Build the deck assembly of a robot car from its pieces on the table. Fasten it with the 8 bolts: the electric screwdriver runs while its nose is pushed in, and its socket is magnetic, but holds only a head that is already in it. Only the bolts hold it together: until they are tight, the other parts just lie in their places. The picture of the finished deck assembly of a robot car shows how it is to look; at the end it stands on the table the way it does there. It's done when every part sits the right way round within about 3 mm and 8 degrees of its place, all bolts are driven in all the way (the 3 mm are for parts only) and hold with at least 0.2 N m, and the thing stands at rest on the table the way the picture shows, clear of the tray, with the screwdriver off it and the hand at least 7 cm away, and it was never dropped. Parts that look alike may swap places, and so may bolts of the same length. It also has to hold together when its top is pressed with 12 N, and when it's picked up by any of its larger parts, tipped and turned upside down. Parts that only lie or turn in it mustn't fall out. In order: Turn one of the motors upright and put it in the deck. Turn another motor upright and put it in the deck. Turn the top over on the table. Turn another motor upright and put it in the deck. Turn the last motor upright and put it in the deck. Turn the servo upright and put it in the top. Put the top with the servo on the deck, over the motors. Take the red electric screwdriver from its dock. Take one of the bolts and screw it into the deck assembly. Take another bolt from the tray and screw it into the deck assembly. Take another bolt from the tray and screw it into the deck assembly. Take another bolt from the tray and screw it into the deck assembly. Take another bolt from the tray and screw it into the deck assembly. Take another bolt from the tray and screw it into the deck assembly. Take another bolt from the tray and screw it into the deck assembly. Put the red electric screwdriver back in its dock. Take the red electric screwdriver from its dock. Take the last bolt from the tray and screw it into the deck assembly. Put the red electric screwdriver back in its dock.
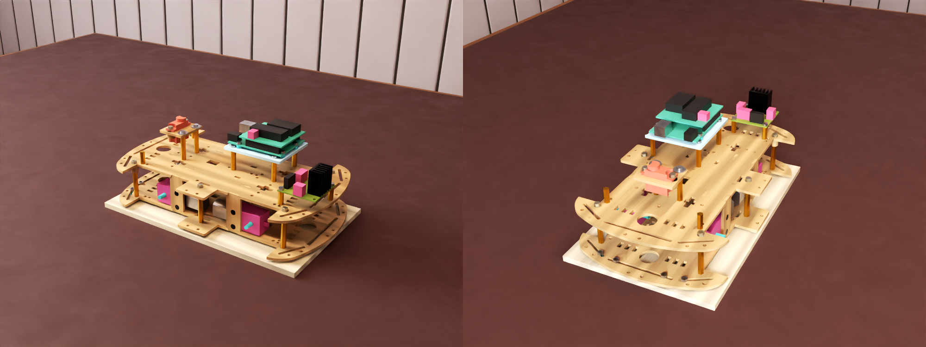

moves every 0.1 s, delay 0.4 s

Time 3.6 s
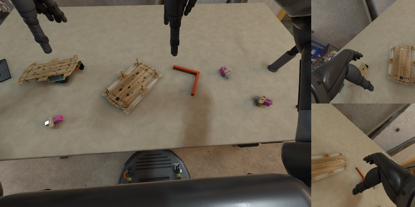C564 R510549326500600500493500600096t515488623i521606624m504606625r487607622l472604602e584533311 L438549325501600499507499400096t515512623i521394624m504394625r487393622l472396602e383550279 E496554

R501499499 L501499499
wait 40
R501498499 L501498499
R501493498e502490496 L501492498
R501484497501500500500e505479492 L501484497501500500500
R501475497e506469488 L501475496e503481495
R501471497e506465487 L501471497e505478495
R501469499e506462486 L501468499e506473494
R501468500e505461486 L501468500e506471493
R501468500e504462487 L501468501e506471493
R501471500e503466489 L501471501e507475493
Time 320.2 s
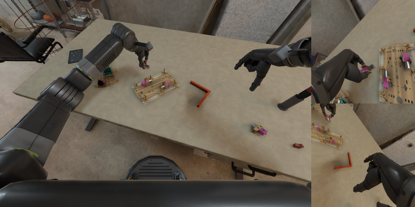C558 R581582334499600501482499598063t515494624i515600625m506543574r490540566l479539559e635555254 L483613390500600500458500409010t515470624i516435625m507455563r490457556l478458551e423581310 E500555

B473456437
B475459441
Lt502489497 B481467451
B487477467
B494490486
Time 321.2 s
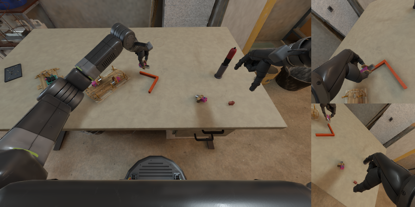C558 R580582334499600501482499598063t515494624i515600625m506543574r490540566l479539559e635555253 L482613390500600500458499409010t516470624i516435625m507455563r490457556l478458551e422581310 E500555

hold
hold
hold
Lt501489497
hold
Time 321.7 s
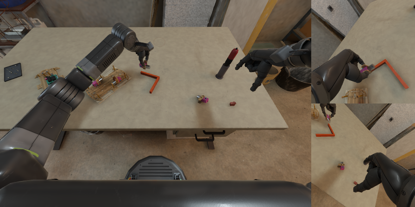C558 R582582334500600500482500598063t515494624i515600625m506543574r490540566l479539559e637554251 L484613390500600499457499409010t516470624i516435625m507455563r490457556l478458551e425581309 E500555

hold
hold
hold
hold
hold
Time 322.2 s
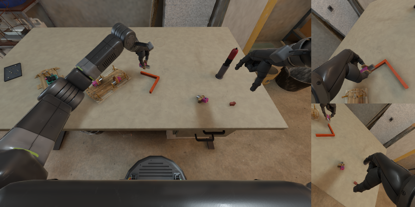C558 R582582334500600500482500598063t515494624i515600625m506543574r490540566l479539559e637555252 L484613390500600499458499409010t516470624i516435625m507455563r490457556l478458551e425581309 E500555

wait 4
L497498498500499500500
L488498493500493500500
L476499488500487500500
L463499483500480500500
L455499480500476500500
L453499479500475500500
L453499479500474500500
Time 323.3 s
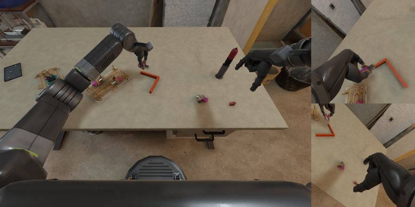C558 R582582334500600500482500598063t515494624i515600625m506543574r490540566l479539559e637555251 L481613388500600499463499407010t516470624i516435625m507455563r490457556l478458551e423581308 E500555

L454499479499474500500
L453499478499474500500
L453500478499474500500e477501483
L454500478500474501500
L453500479500473501500
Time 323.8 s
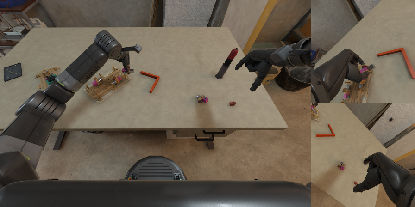C558 R582582334500600500482500598063t515494624i515600625m506543574r490540566l479539559e637555252 L460613378501600500504500400010t516470624i516435625m507455563r490457556l478458551e409586300 E500555

L455503480499474500500
L462512484499474500500
L472521489499475500500
L485526495499478501500t502489497
L495524499500483501500
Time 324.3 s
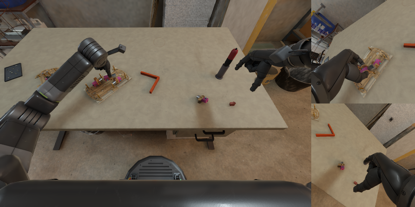C558 R582582334500600500482500598063t515494624i515600625m506543574r490540566l479539559e637555252 L437614368501600501548500413010t516470624i516435625m507455563r490457556l478458551e398588291 E500555

L500516499500491501500
Lt501489497
hold
L499499499
hold
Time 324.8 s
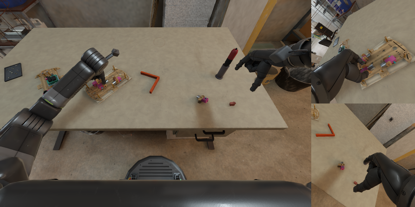C558 R582582334500600500482500598063t515494624i515600625m506543574r490540566l479539559e637555252 L428624364501600500577500436010t516470624i516435625m507455563r490457556l478458551e398593287 E500555

hold
hold
Lt500489497
hold
hold
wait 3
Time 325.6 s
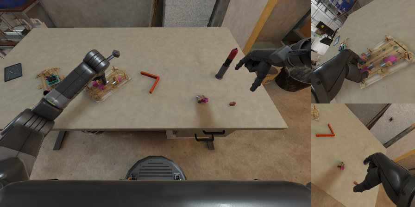C558 R582582334500600500482500598063t515494624i515600625m506543574r490540566l479539559e637555252 L428625364500600500577500437010t516470624i516435625m507455563r490457556l478458551e399593287 E500555

hold
hold
hold
hold
hold
hold
hold
hold
hold
hold
Lt501489497
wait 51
L500500500499500501500
L503507500496500507500e507498509
L507515500493501515500
L507517500494501515500
L505513500496501509500
L501507499
L500502499500500501500
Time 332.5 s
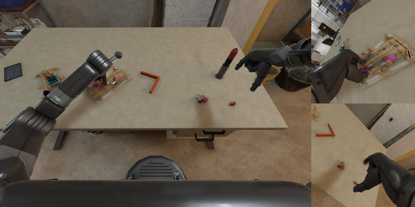C558 R582582334500600500482500598063t515494624i515600625m506543574r490540566l479539559e637554252 L428627364494600496577502436010t516470624i516435625m507455563r490457556l478458551e400593289 E500555

hold
hold
hold
hold
hold
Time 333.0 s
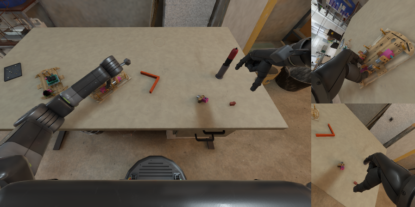C558 R582582334500600500482500598063t515494624i515600625m506543574r490540566l479539559e637555252 L430632364482598491576508435010t516470624i516435625m507455563r490457556l478458551e405594292 E500555

L499500499
L499501499
hold
Lt502489497
L500500500
L500500501
Lt501489497
L500499501
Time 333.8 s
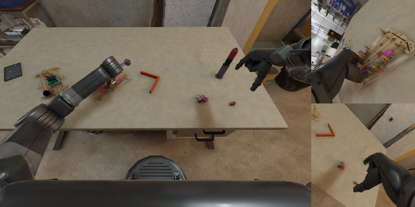C558 R582582334500600500482500598063t515494624i515600625m506543574r490540566l479539559e637555252 L430632364482598492576508435010t516470624i516435625m507455563r490457556l478458551e405594292 E500555

L500499501t500489497
L500499502
L500500501
L499500501
L498500500501500498500
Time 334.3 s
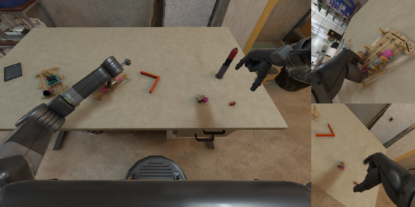C558 R582582334500600500482500598063t515494624i515600625m506543574r490540566l479539559e637555252 L430633365482598491576508435010t516470624i516435625m507455563r490457556l478458551e406594292 E500555

L497500500501500497500
L496500498502500495500
L495500497503500494500
L494501497502500493500
L495501498502500493500
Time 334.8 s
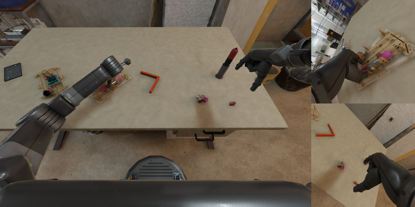C558 R582582334500600500482500598063t515494624i515600625m506543574r490540566l479539559e637555252 L430633366484598492576508435010t516470624i516436625m507455563r490457556l478458551e406594293 E500555

L496500498500500495500i501509498
L497500498500500496500
L498500498499500497500
L498500498i501510497
hold
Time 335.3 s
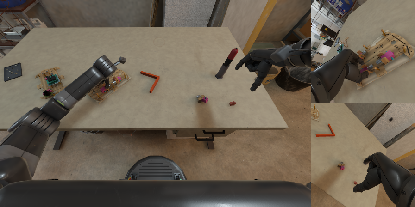C558 R582582334500600500482500598063t515494624i515600625m506543574r490540566l479539559e637555252 L428633365494600496577502436010t516470624i516436625m507455563r490457556l478458551e402595289 E500555

hold
L500499500
L500499501
hold
hold
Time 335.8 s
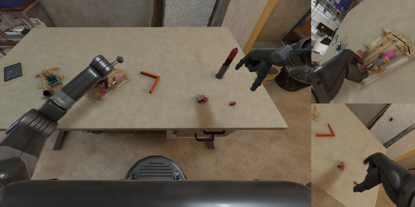C558 R582582334500600500482500598063t515494624i515600625m506543574r490540566l479539559e637555252 L428633364497600495577499436010t516470624i515435625m507455563r490457556l478458551e401595288 E500555

L500499499
hold
hold
L499499499
Le548551482
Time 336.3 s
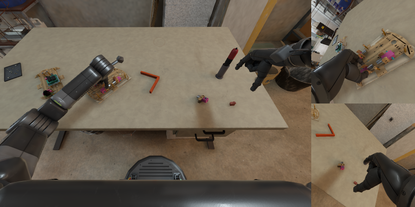C558 R582582334500600500482500598063t515494624i515600625m506543574r490540566l479539559e637555252 L428633364497600495577499436010t516470624i515435625m507455563r490457556l478458551e401595288 E500555

hold
hold
hold
hold
hold
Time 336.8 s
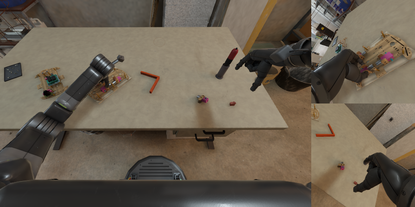C558 R582582334500600500482500598063t515494624i515600625m506543574r490540566l479539559e637555252 L430632366498600496576499434010t516470624i515435625m507455563r490457556l478458551e405599287 E500555

hold
hold
hold
hold
hold
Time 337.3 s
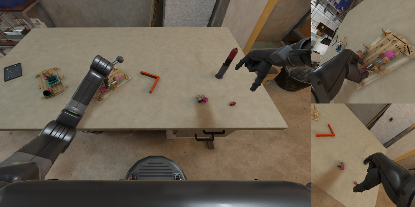C558 R582582334500600500482500598063t515494624i515600625m506543574r490540566l479539559e637555252 L428633364497600495577499436010t516470624i515435625m507455563r490457556l478458551e413608284 E500555

Lt500489497
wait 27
Lt500494499i501506499
Lt500499500i500501500
Lt500501500i500499500
Lt500501500i500499500
Lt500502500i500498500
Lt500503500i500498500
Lt500507500i500494500m500501503r500502502l500501502
Li500495500m500501506r500501504
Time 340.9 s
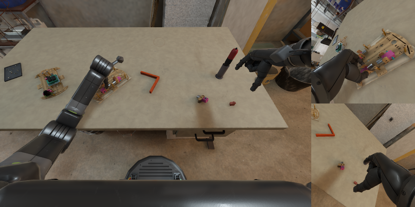C558 R582582334500600500482500598063t515494624i515600625m506543574r490540566l479539559e637555252 L428633364497600495577499436012t515471624i515434625m507455563r490457556l478458551e413608284 E500555

Lr501503505l501502505
Lt500502500m499500506r500501506l500501504
Lm499500506l500500503
Lr500499503l500500502
Lr500500502
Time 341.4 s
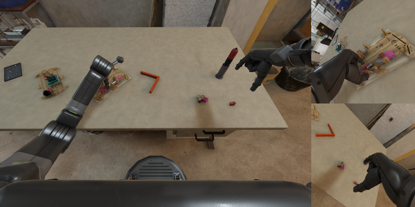C558 R582582334500600500482500598063t515494624i515600625m506543574r490540566l479539559e637555252 L428633364497600495577499436021t515478624i515427625m507456567r490459559l478459553e413608284 E500555

Lm500500501r500500502l501500501
Ll501500501
hold
Ll500501501
L499496500
L499487500
L499477500
L499471499
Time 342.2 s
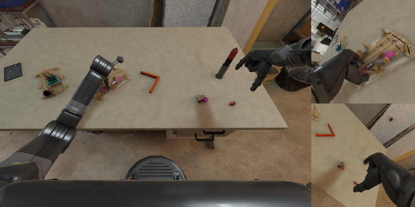C558 R582582334500600500482500598063t515494624i515600625m506543574r490540566l479539559e637555252 L428633364497600495577499436023t515479624i515426625m506457574r490460566l479460558e413608284 E500555

L499471499
L499475499
L499482499
hold
hold
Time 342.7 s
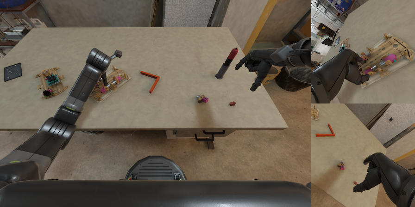C558 R582582334500600500482500598063t515494624i515600625m506543574r490540566l479539559e637555252 L428624364497600495577499436023t515479624i515426625m506457574r490460566l478461559e413605286 E500555

hold
hold
hold
hold
hold
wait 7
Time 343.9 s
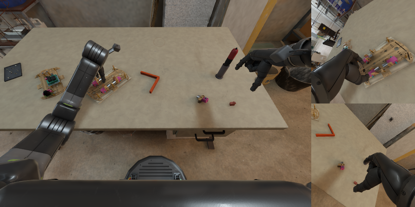C558 R582582334500600500482500598063t515494624i515600625m506543574r490540566l479539559e637555252 L428618364497600495577499436023t515479624i515426625m506457574r490460566l478461559e413603289 E500555

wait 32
L499500499501499499500t500501500
L499507499505499496500
L499513499509498492500t500501500i500499500
L498516498509498491500
L498513498508498492500
L498508499505499496500
hold
hold
hold
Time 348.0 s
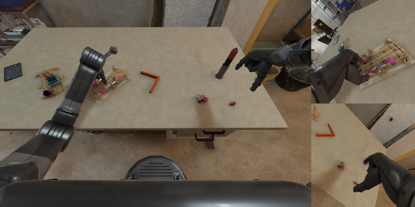C558 R582582334500600500482500598063t515494624i515600625m506543574r490540566l479539559e637555252 L428623364506600504578498437024t515480624i515426626m506457574r490460566l478461559e412607283 E500555

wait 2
L500501499i500501500
L500506499e497500497
L500511499t500499500
L499513499i500501500
L499513499t500498500i500503500
L499513499t500499500i500501500
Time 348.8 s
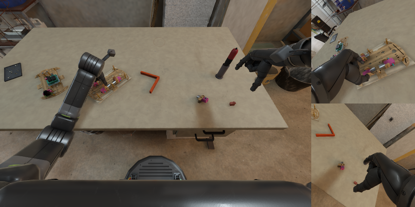C558 R582582334500600500482500598063t515494624i515600625m506543574r490540566l479539559e637555252 L428625365509599509578498438024t515480624i515425626m506456574r490460566l478461559e411609280 E500555

L499510499
L499505499
hold
hold
L499499500
